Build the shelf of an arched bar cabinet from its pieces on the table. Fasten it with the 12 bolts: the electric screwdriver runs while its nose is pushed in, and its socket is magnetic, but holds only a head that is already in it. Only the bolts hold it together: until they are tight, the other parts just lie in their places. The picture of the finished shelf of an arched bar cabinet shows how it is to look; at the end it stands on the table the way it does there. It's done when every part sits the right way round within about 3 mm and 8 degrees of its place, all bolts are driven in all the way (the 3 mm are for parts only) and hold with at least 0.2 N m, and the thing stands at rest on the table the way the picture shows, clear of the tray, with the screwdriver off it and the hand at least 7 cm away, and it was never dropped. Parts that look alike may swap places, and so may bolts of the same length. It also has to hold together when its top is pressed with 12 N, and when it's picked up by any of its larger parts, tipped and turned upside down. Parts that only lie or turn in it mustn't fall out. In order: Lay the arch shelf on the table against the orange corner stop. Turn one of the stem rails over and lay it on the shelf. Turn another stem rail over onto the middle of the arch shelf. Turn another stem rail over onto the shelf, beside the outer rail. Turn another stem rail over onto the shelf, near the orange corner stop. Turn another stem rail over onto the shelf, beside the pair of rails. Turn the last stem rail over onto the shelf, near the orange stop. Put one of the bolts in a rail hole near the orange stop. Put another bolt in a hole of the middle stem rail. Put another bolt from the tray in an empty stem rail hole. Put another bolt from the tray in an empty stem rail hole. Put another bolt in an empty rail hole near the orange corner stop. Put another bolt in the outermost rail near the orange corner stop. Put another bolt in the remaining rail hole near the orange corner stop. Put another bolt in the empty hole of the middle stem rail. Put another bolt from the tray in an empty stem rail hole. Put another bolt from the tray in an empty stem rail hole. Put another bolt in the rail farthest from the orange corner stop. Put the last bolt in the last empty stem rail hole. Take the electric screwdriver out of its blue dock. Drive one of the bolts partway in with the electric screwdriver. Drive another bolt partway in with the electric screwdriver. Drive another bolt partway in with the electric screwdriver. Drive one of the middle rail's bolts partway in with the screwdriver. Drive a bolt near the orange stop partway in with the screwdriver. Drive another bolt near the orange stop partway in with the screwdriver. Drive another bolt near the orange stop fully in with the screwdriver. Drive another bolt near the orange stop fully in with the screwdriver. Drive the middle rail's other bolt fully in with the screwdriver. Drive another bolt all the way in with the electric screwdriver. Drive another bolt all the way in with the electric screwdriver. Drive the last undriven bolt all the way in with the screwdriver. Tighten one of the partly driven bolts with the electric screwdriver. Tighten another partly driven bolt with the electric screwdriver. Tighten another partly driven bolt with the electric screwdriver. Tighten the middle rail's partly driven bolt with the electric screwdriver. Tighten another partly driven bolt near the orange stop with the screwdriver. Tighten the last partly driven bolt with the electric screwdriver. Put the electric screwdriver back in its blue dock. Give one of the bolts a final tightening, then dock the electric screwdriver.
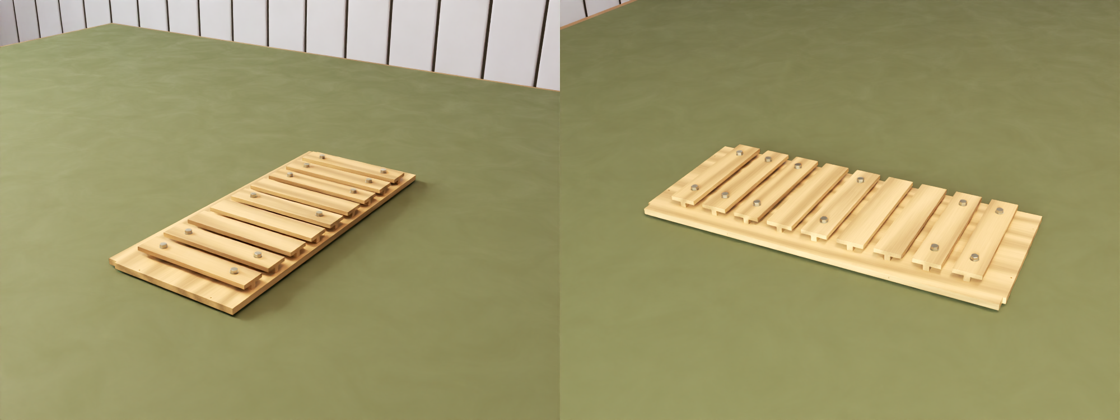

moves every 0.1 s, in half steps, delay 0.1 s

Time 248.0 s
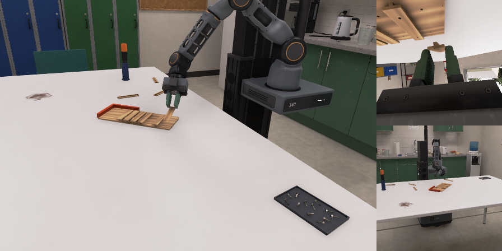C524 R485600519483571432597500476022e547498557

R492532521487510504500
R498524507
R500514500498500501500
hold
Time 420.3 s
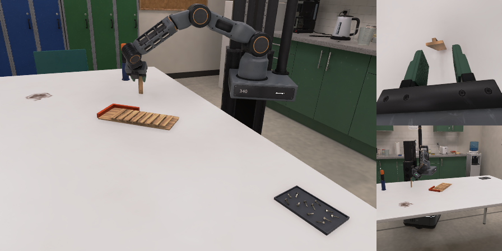C524 R441595604505575566600500492042e511516586

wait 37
R499500502
R499500504
R500500506
R500498506
hold
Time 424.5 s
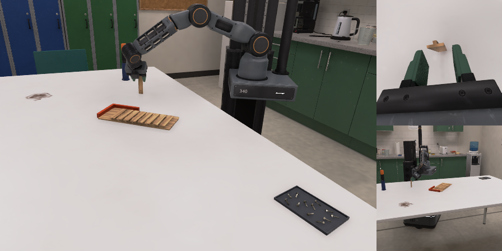C524 R441595605505575566600500492042e511516586

hold
R500500500500500500478
hold
hold
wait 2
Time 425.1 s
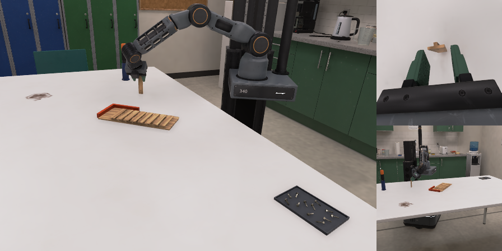C524 R441595605505575566600500492028e511516586

hold
hold
hold
R500500500500500500497
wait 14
R500490500
R500480500
R500474500
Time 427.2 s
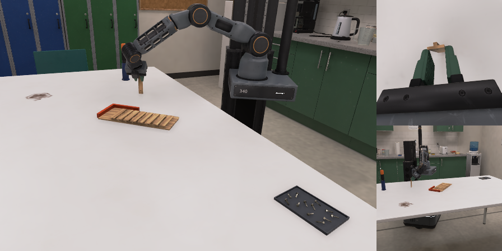C524 R441594605505575566600500492022e511515586

R499474498
R497480490494500500500
R494484481488502502500
R490482461476504503500
